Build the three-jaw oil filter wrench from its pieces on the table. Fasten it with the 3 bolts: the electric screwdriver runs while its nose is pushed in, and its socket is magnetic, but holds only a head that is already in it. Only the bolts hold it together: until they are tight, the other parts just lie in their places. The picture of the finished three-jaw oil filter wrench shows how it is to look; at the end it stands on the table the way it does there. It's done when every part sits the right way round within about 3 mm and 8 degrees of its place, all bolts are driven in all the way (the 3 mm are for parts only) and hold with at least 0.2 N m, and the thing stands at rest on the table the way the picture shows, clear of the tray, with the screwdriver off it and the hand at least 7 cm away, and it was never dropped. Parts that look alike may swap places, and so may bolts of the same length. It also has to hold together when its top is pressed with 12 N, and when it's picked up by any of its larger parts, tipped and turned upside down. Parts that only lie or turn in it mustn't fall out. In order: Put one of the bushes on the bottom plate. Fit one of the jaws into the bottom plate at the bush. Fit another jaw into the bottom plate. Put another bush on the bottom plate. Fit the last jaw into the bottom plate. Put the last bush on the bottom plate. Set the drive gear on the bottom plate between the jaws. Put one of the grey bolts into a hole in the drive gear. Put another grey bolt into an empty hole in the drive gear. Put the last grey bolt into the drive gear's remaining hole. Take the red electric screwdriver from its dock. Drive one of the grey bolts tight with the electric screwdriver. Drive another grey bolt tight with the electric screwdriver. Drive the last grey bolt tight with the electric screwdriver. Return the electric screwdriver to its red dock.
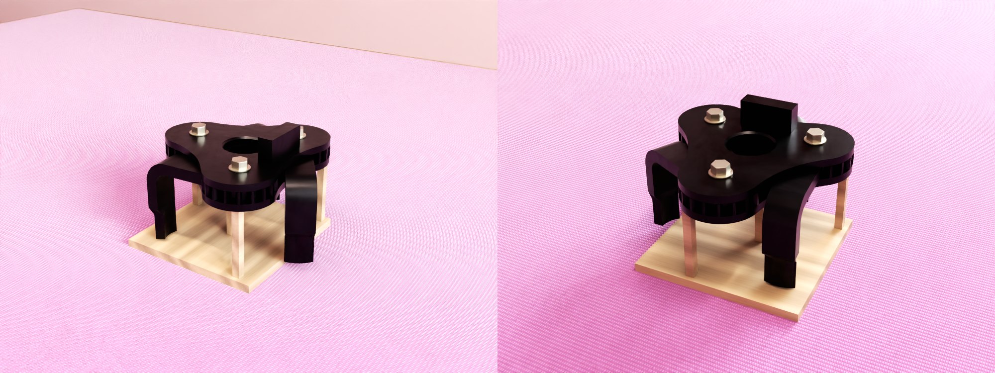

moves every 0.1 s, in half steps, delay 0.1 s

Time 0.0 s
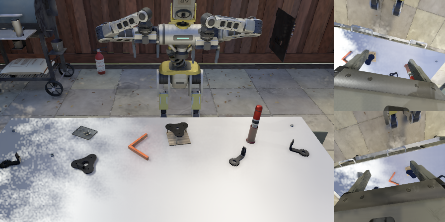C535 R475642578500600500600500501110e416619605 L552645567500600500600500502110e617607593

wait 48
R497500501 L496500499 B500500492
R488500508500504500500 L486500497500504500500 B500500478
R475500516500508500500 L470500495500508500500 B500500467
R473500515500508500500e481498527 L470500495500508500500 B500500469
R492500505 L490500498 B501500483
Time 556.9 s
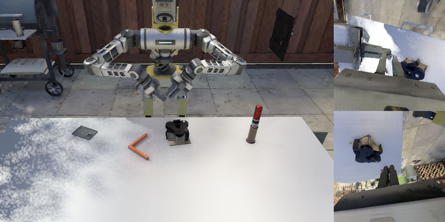C535 R500686540564576500499500600005e402654575 L504680541436577497577564502017e599655578

hold
hold
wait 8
R500500500500500500515
R500500500500500500513
hold
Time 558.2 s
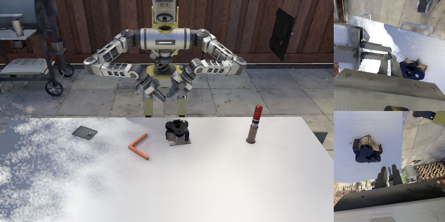C535 R500686540564576500499500600019e402654575 L504680541436577497577564502009e599655578

hold
R498498499
R494492500
R485482501
R477474499
R477474499
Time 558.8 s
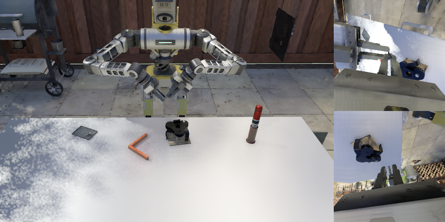C535 R497683540564576500499500600018e400652577 L504680541436577497577564502009e599655578

R483480500
R491488501
hold
R500500500
hold
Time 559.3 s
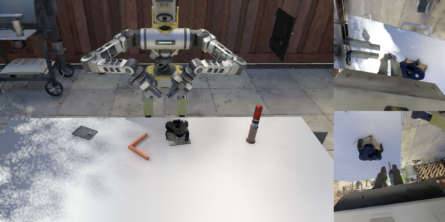C535 R494679540564576500499500600018e398651577 L504680541436577497577564502009e599655578

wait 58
R496502499500500500495 L501502498
R486506497499498502500 L504504491500500494500
R472512494498498506500 L509510478501498486500
R452522492498496512500 L515520461503496475500
R432532486496494516500 L523530447504496467500
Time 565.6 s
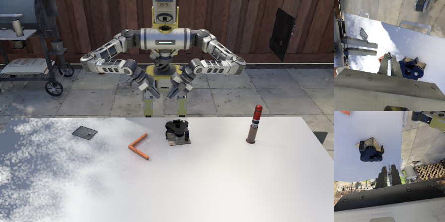C535 R490681539562578500498501600013e396651579 L505682537442581497581558503009e595653575

R420538480495492517500 L527536431503494458500
R411542476495492519500 L530540422504492452500
R404542477495492519500 L530542417503492449500
R403542479494492521500 L530540422502492451500
R405542478496490522500 L529532432500494455500
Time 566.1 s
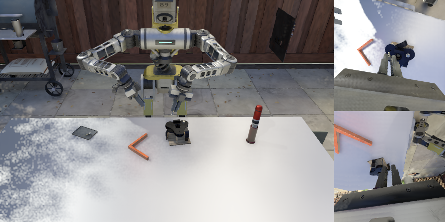C535 R466692534547588501490505599013e389650586 L513692517480598499597520510009e575645565

R406540476496490520500 L526522444499494463500
R405540478496492520500 L519514462499496476500
R405542480496492522500 L511508478499498487500
R405540480496490522500 L505504491
R405538480496490520500
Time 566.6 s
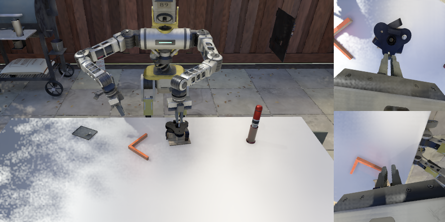C535 R440704528529596501480505598013e386650590 L518697507505600500599496514009e562642562

R407540481496490520500 L500500500500500500500
R407542479498490521500
R404542477498492521500e501498496
R405540478498492521500
R412534479497492518500
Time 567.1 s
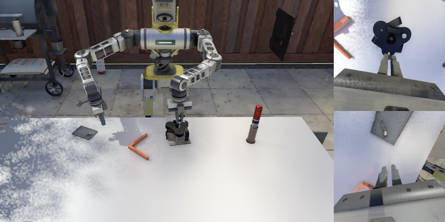C535 R413715522510599501470502595013e386650590 L518697507505600500599495514009e562642562

R429530483498492516500
R453522488499494513500
R474512494
R490504498
R496502499499500502500
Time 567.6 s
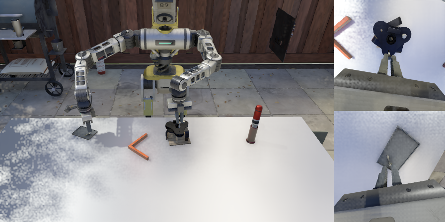C535 R399721519500600501465499594013e387651588 L518697507505600500599495514009e562642562

R500500500
hold
hold
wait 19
L501502498
L501510496
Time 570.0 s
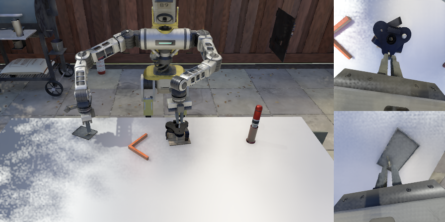C535 R399721519499600501465499594013e387651588 L518697507505600500599495514009e562642562

L500518496
L500520496
L501520498
L501512498
hold
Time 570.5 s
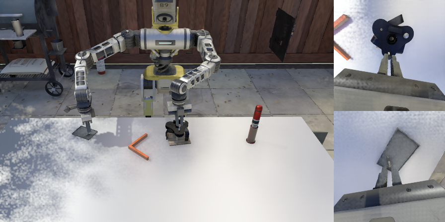C535 R399721519499600501465499594013e387651588 L518702506505600500599495514009e560644562

hold
hold
hold
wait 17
L501502503
L501504503
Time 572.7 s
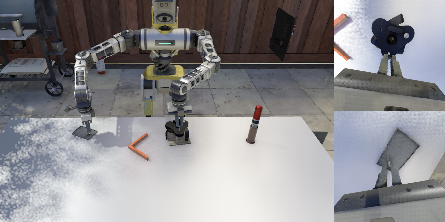C535 R399721519499600501465499594013e387651588 L518702506505600500599496514009e561644562

L500506500
L498506499
L498506499
L501508498
L501508498
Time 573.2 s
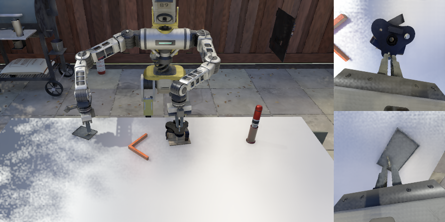C535 R399721519499600501465499594013e387651588 L518703506505600500599495514009e560645562

L501508498
L501508498
L501508498
L500508500
L500508500
